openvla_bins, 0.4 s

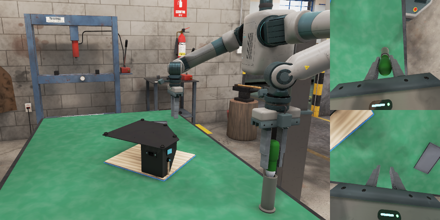R 54 30 1455, 0 97 24, -29 -23 93, 36. L 314 157 770, 0 97 23, 96 -7 27, 36. Base. Camera 486, 0 -97 -24

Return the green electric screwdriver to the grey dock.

128 128 128 128 128 128 72 128 131 129 128 128 128 52 128 128 128
